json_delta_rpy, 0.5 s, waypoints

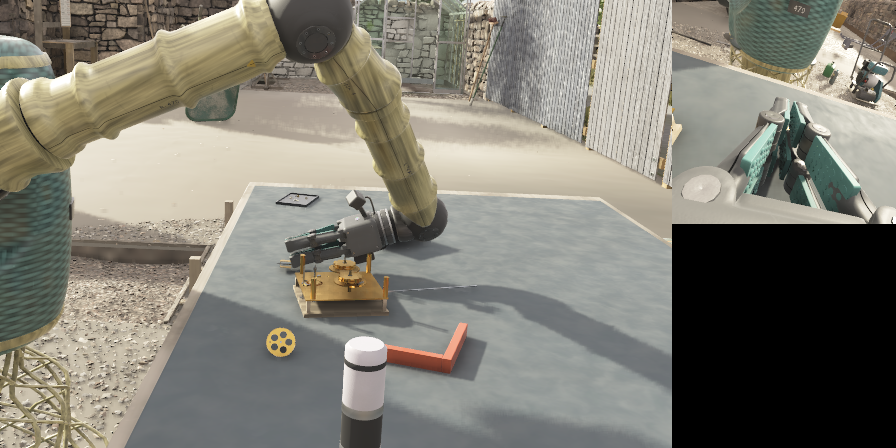R 584 -82 36, -92 23 -31, 24 97 0, 4. Camera 301 -1317 428, 26 93 -26, 96 -26 5

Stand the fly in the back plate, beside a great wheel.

{"arm": {"position": {"x": -0.1, "y": -0.1, "z": 84.3}, "rotation": {"roll": -0.1, "pitch": -0.1, "yaw": -0.3}, "grip": 0.01}}
